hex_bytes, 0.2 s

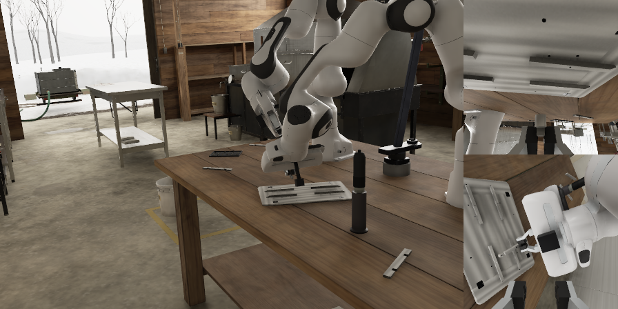R 146 297 1541, 31 58 -76, -28 -70 -65, 28. L 173 432 1449, -3 79 61, -99 5 -12, 6. Camera 523, -2 24 97, 100 6 0

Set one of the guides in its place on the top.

800800800800800800A6989382A8DE83D848900FFF
